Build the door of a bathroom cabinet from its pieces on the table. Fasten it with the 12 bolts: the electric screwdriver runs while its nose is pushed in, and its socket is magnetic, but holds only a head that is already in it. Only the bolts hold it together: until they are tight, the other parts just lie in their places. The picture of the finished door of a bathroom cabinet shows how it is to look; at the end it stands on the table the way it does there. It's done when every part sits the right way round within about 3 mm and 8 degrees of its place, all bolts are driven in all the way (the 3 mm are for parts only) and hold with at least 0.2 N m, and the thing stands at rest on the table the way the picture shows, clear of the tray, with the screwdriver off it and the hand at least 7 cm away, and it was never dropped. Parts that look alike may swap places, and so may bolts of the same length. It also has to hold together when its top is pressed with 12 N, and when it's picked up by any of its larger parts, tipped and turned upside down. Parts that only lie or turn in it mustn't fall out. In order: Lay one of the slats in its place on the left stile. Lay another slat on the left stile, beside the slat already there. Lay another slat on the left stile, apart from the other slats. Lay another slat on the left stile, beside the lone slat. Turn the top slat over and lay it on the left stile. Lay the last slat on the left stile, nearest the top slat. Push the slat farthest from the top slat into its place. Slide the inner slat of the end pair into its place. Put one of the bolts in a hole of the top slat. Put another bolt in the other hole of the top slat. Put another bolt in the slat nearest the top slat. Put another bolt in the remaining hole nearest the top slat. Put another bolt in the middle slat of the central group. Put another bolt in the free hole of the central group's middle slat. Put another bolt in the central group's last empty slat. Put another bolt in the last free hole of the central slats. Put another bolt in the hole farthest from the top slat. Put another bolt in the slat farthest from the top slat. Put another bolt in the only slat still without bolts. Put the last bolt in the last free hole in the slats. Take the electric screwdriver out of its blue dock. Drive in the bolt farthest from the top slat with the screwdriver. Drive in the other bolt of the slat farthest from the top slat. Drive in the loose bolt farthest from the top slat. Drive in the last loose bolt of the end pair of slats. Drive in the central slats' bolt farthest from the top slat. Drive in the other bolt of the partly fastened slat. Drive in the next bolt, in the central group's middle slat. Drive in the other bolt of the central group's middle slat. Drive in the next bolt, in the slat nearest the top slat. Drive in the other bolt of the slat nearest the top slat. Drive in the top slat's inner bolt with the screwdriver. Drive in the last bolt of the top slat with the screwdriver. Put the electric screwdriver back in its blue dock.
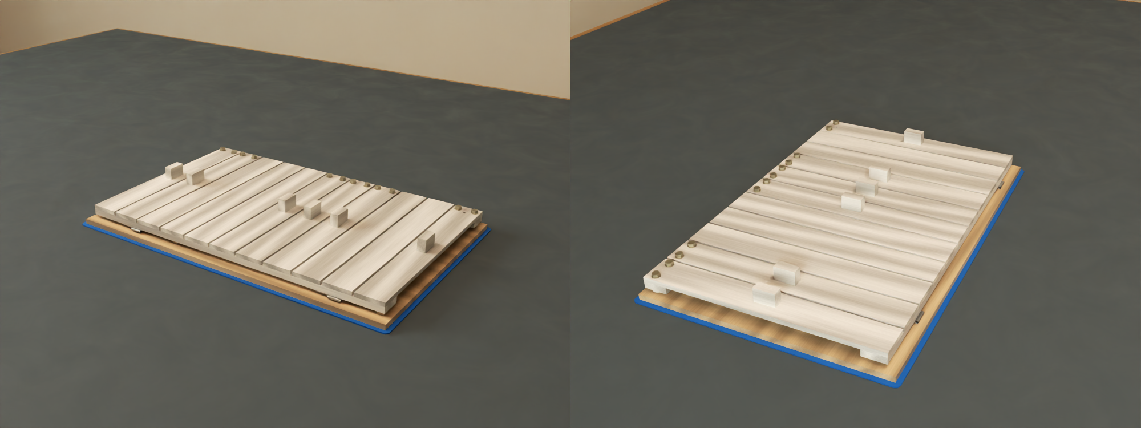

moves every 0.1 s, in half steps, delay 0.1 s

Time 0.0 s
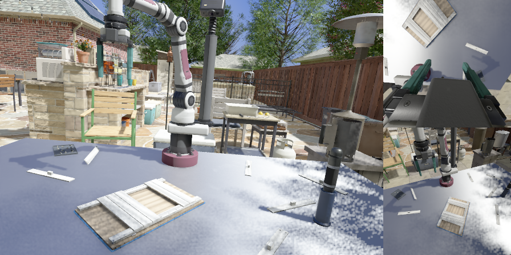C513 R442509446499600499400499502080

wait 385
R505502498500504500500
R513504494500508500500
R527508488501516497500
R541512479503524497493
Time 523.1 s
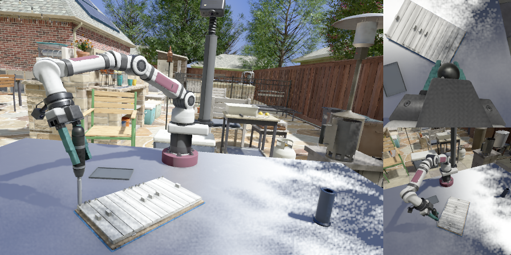C513 R437563399542589484466499406031

R500514500
hold
hold
hold
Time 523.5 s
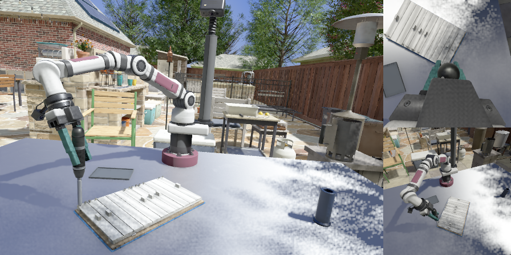C513 R437563399542589484466499406031

hold
hold
hold
hold
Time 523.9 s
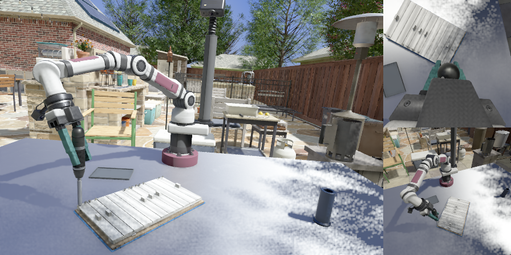C513 R437564399542589484466499406031

hold
hold
R500514500
hold
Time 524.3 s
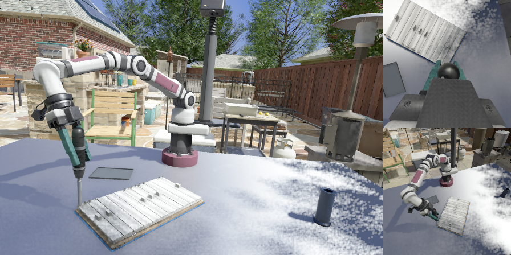C513 R437564399542589484466499406031

hold
hold
hold
R502514499
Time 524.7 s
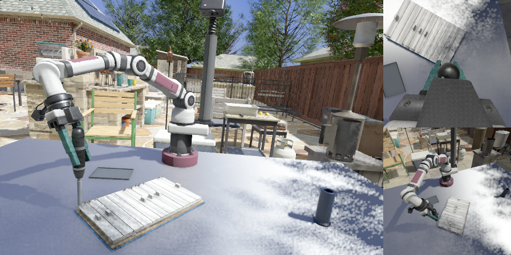C513 R437564399542589484466499406031

hold
hold
hold
hold
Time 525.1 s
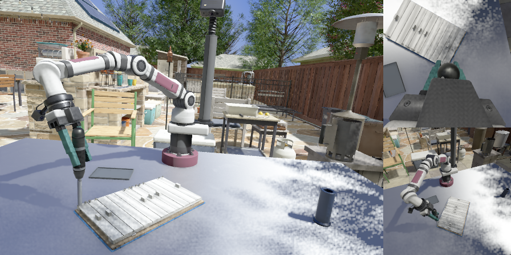C513 R437564399542590484466499406031

hold
hold
hold
hold
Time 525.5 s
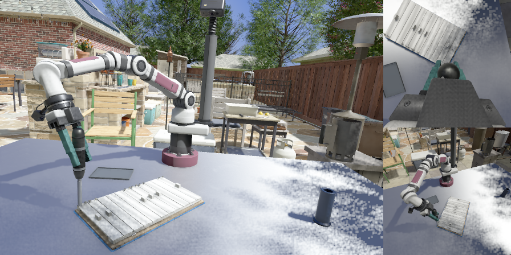C513 R437564399542590484466499406031

R500512500
hold
R500514500
hold
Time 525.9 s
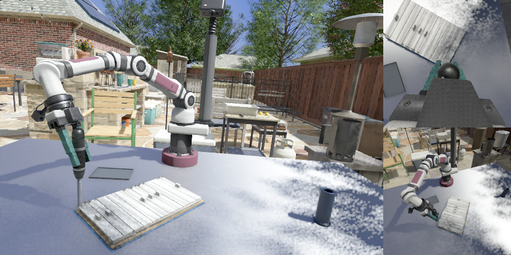C513 R437564399542590484466499406031

hold
hold
hold
hold
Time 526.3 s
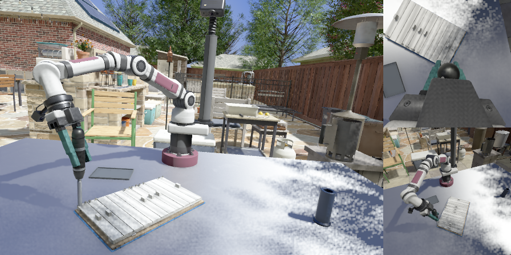C513 R437564399542589484466499406031

hold
hold
hold
hold
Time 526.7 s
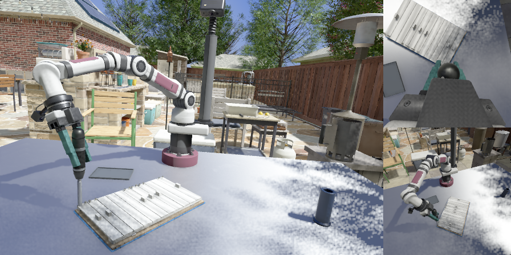C513 R437564399542590484467499406031

hold
hold
hold
hold
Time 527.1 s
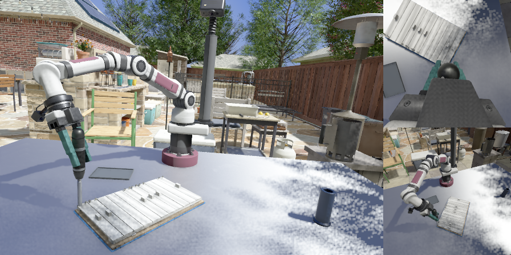C513 R437564399542589484466499406031

hold
hold
hold
hold
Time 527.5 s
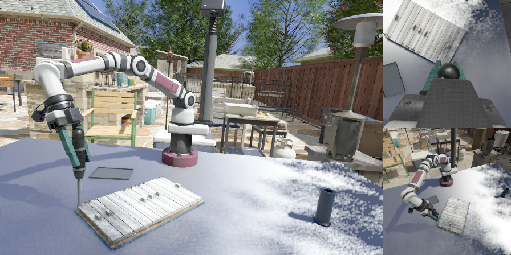C513 R437564399542589484466499406031

hold
hold
hold
hold
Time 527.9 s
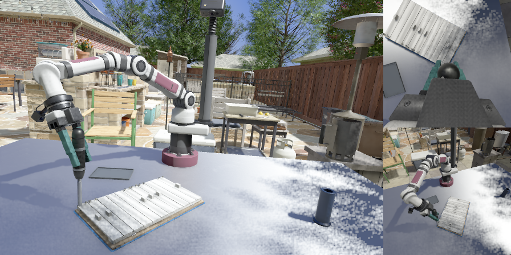C513 R437564399542589484466499406031

hold
hold
hold
hold
hold
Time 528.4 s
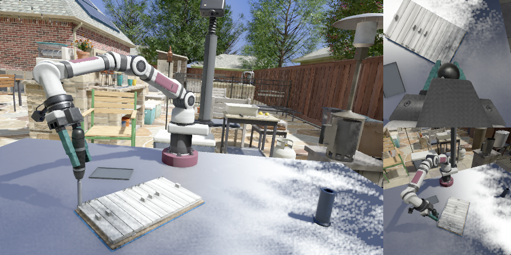C513 R437564399542589484466499406031

hold
hold
hold
hold
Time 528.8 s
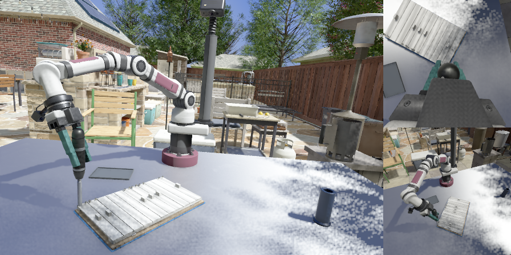C513 R437564399542589484466499406031

hold
hold
hold
hold
